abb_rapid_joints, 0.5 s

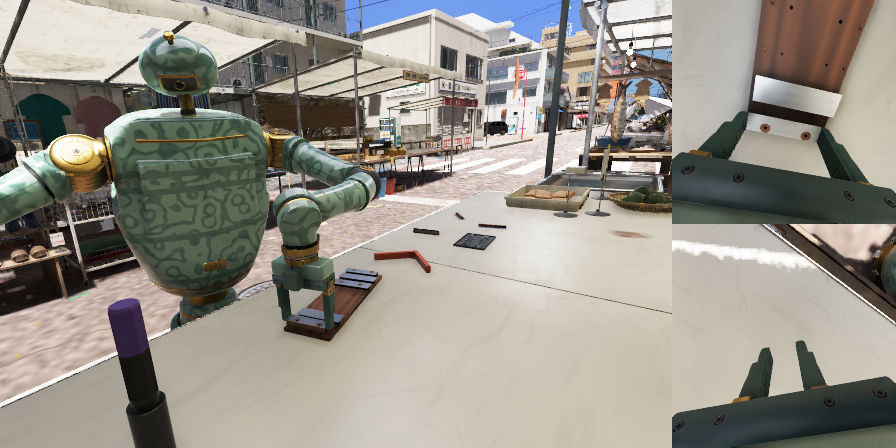R joints 44 63 -21 109 107 -121 8, 504 -410 103, 21 0 -98, -85 50 -18, 30. L joints 84 21 -83 90 108 -111 44, 523 73 32, 0 1 -100, 87 50 1, 86. Torso joints 224. Base. Camera 1066 -204 374, -81 53 -25, 56 83 -5
T_ROB_R: MoveAbsJ [44.0,62.6,-21.1,108.7,107.1,-121.2,8.0], vmax, fine, tool0;
T_ROB_R: g_MoveTo 30.1;
T_ROB_L: MoveAbsJ [84.4,21.3,-82.7,90.4,108.0,-110.6,43.9], vmax, fine, tool0;
T_ROB_L: g_MoveTo 86.3;
Set_torso [224.0];
Set_base [0.0,0.0,0.0];

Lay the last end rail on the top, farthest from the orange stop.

T_ROB_R: MoveAbsJ [44.0,62.7,-21.1,108.8,107.2,-121.2,8.1], vmax, fine, tool0;
T_ROB_L: MoveAbsJ [83.0,21.2,-81.5,90.2,107.1,-111.3,43.7], vmax, fine, tool0;
T_ROB_L: g_MoveTo 76.2;
